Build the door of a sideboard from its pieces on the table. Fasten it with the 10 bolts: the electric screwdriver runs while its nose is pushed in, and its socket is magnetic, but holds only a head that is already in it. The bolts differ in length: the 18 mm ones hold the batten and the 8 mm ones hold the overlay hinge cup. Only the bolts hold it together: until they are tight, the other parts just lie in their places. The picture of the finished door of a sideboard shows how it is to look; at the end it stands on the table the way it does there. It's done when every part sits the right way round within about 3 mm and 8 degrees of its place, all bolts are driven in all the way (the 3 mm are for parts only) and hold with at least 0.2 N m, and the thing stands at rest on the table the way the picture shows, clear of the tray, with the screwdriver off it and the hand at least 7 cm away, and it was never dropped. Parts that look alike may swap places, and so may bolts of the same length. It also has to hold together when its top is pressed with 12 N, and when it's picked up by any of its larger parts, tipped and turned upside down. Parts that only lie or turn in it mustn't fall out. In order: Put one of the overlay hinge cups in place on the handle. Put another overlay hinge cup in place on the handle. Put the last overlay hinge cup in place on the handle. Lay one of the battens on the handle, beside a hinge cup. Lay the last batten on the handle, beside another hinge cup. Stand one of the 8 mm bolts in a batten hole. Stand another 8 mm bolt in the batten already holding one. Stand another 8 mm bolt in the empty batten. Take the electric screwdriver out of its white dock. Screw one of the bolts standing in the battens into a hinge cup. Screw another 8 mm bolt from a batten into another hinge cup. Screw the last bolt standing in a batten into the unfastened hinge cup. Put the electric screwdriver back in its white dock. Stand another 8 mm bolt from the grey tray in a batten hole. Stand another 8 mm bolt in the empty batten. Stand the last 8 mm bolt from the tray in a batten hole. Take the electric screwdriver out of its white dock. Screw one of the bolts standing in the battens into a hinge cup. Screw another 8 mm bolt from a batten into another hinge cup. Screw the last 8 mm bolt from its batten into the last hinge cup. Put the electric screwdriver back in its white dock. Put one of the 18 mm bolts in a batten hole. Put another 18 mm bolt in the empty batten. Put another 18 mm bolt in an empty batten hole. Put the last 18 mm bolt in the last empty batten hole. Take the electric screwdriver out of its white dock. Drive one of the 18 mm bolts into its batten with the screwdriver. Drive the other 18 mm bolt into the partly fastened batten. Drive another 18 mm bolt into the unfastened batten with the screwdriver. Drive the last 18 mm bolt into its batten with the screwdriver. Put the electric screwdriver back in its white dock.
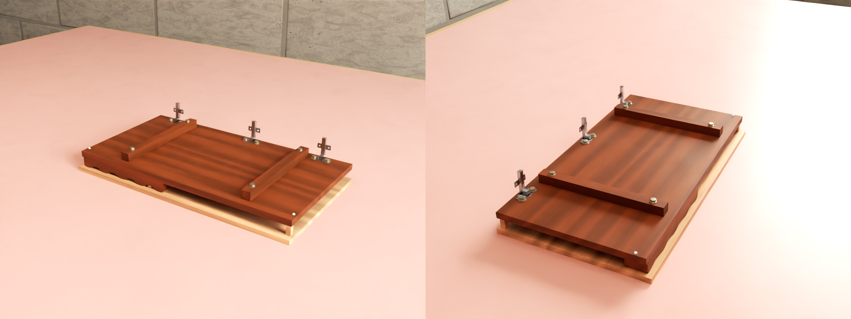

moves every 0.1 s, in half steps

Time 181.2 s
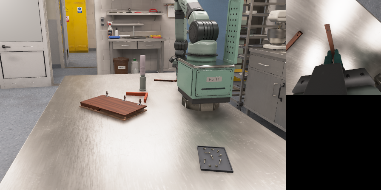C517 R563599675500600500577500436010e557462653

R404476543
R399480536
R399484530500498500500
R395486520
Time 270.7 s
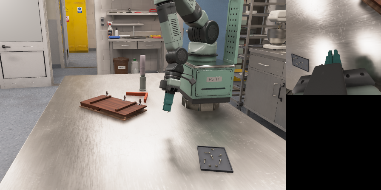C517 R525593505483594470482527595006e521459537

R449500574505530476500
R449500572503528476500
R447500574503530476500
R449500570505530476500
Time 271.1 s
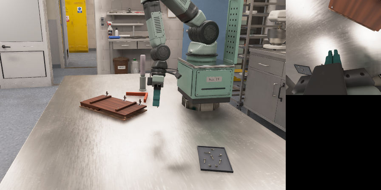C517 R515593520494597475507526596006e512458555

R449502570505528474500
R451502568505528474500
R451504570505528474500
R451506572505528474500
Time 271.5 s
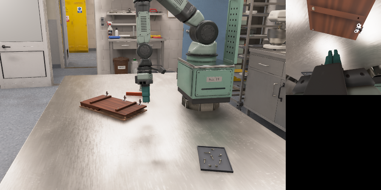C517 R504594535507597478531519593006e507458569

R453508570505526474500
R453506570503526472500
R453506568503524472500
R454508564503522474500
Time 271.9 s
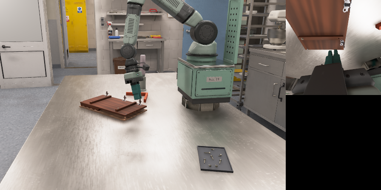C517 R495595549522595478551509586006e503462578

R460512557501518478500
R466516547501514482500
R477520533501510486500
R487518518500506492500
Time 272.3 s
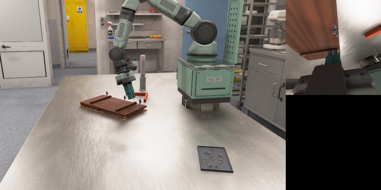C517 R488598559532591475560501580006e499469582

R496514506
hold
hold
hold
hold
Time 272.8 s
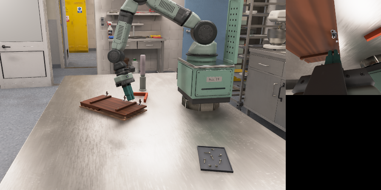C517 R487600560533591475561500579006e498471583

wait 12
R502502496
R506502494
R508502492
R506502494
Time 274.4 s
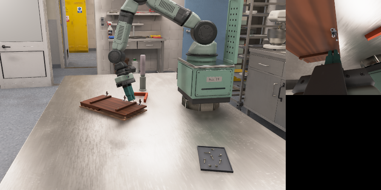C517 R488600559533591475561500579006e498471582

R504502496
R504504498
hold
R500502500
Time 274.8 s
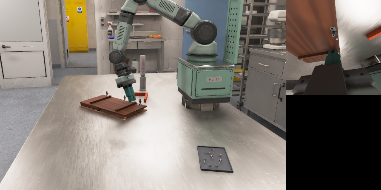C517 R489601558533591475561500579006e498471582

R500502500
R500504500
hold
R500502500
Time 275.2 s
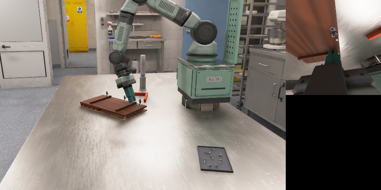C517 R489601558533591475561500579006e497471582

R500502500
R500502500
R500502500
R500502500
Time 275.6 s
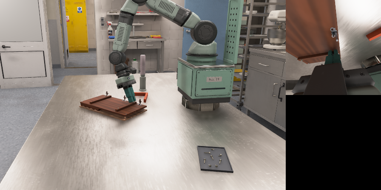C517 R489602558533591475561500579006e497472582

hold
hold
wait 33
R500500500500500500506
hold
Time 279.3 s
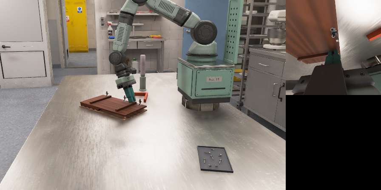C517 R489602558533591475561500579012e497472582

hold
hold
R500494500
R500484500
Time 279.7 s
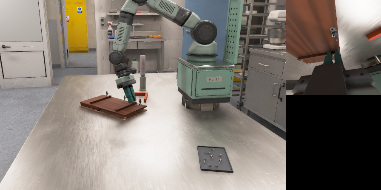C517 R489601558533591475561500579012e497472582

R500474500
R500472500
R498472494502500502500
R497476484506500508500
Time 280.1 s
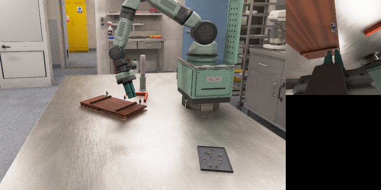C517 R489595557531592476561500579012e500467582

R493482470511500516500
R490488456517500523500
R488490444521498527500
R492492436525498531500
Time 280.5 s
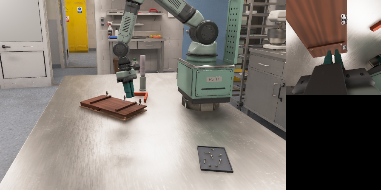C517 R486593548516598488560500580012e506460568

R496494434525498531500
R499494430523496531500
R498494444517496525500
R499496470509498514500e530496455
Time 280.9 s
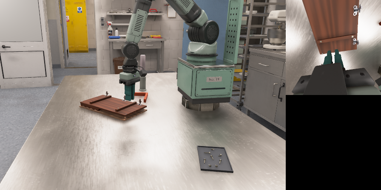C517 R486592536497600502559500581012e517458544

Re500498504
Re487498526
Re485498527
R500500500e485498527
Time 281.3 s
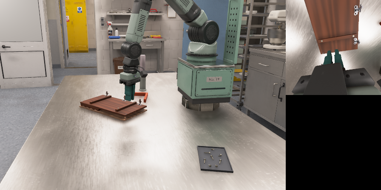C517 R486592535496600503559500581012e516457546

Re485500527
Re485500527
R500500498500500500504e487502524
R503498474508498510500e515500471
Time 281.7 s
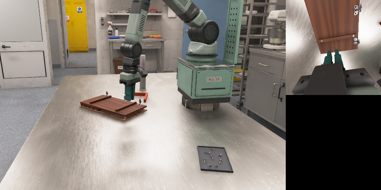C517 R486592535496600503559500581012e514457551

R506496440517496523500e556502402
R513496416521492531497
R517496411521492533500
R524494405519490533500
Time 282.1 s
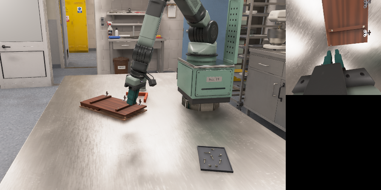C517 R489591519475595516555500584013e530459527

R530494403519488531500e626536387
R536494403517486531500
R542496403515484529500
R550498404513482526500e610542440
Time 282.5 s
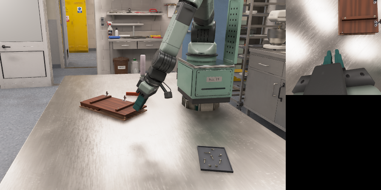C517 R496590499454586523545500589013e555467507

R553500408513480524500
R559502410511480522500
R561504412507478520500
R567504414505476518500
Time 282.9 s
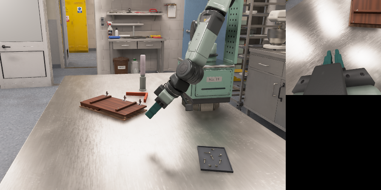C517 R509590480439576520532500595013e574476499

R569504418503476516500
R575506421503474514500
R577508427504474512500
R583508429502472510500e566526500
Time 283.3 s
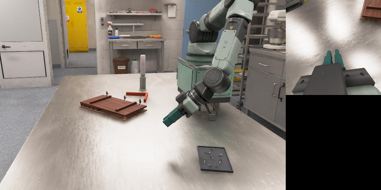C517 R524591464429569510514500599013e590483497

R587510429500470510500
R588512435500470508500
R594514437500468506500
R592516443500468504500e550520510
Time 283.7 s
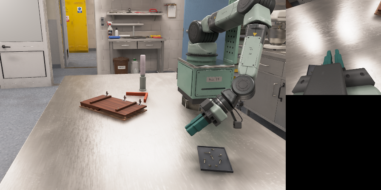C517 R543594451425566494492500600013e604488498

R596520447500466504500
R590526455500468502500
R583530463500472500500e530522505
R561534474498478500500e506520496
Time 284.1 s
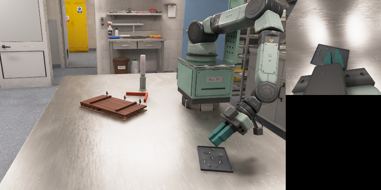C517 R560599442427565478471500596013e613493499

R541534481498486500500e496522492
R522530491500492500500
R508520496
R500510500
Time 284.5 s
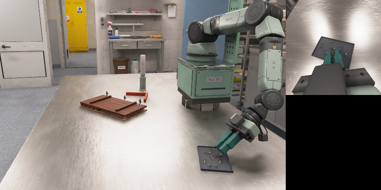C517 R564605441428564474467500594013e613497498

hold
hold
hold
R500500500
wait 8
R500504500
R500510500
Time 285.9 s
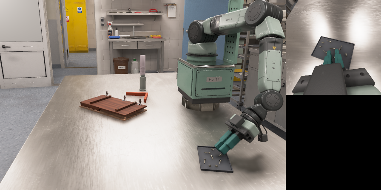C517 R564605441428564474467500594013e613498498

R500512500
R500508500
R502506498
hold
